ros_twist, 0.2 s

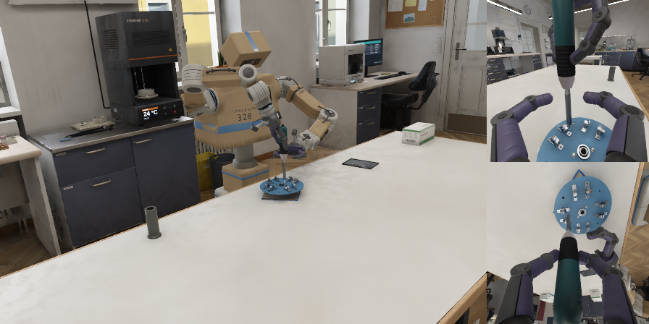R 469 -174 220, 13 38 -92, -94 34 1, 24, tips 0 -19 145, 0 21 146. L 456 -149 162, 43 -90 1, -90 -43 0, 43, tips 0 30 130, 0 -30 131. Base. Camera 1536 -1215 643, -75 59 -31, 63 77 -7

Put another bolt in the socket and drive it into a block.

right_twist: {linear: {x: 0.000, y: 0.000, z: 0.000}, angular: {x: 0.00, y: 0.00, z: 0.00}}
right_gripper: {position: 0.009}
right_thumb: {thumb_x: 0.000, thumb_y: 0.000, thumb_z: 0.000}
right_index: {index_x: 0.000, index_y: 0.000, index_z: 0.000}
left_twist: {linear: {x: 0.000, y: 0.000, z: 0.000}, angular: {x: 0.00, y: 0.00, z: 0.00}}
left_gripper: {position: 0.043}
left_thumb: {thumb_x: 0.000, thumb_y: 0.000, thumb_z: 0.000}
left_index: {index_x: 0.000, index_y: 0.000, index_z: 0.000}
cmd_vel: {linear: {x: 0.000, y: 0.000}, angular: {z: 0.00}}
